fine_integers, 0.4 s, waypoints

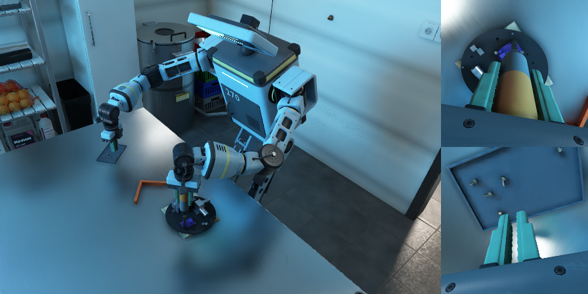R 608 -326 49, 0 0 -100, -83 -56 0, 8. L 609 267 174, 0 0 -100, 65 -76 0, 34. Base. Camera 1127 1029 1113, -53 -60 -60, -77 64 5
60793,-32631,4891,-27693,14751,-33,774,60890,26669,17421,-29472,-10828,-39,3379,0,0,0

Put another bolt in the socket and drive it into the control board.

60738,-32664,4848,-27693,14749,-24,887,60887,26671,17421,-29488,-10831,-52,0,1,17,0
